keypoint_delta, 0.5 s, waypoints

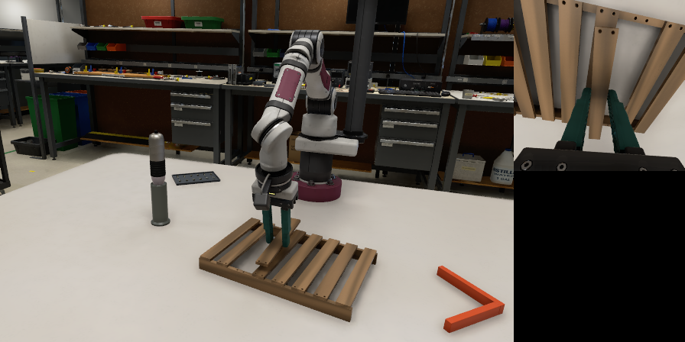R 55 371 694, 10 97 23, -92 1 39, 24. Camera 428, 1 31 95, 100 -3 0

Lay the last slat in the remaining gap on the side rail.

R467516501495500495507499498
